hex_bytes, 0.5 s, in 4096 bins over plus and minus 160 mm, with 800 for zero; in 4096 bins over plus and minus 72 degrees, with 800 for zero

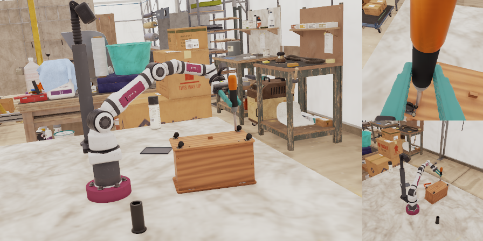R 187 312 1587, 32 46 -83, -94 2 -34, 29. Camera 608, -2 22 97, 100 8 0

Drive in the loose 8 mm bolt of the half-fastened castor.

7E7804822800800800FEA
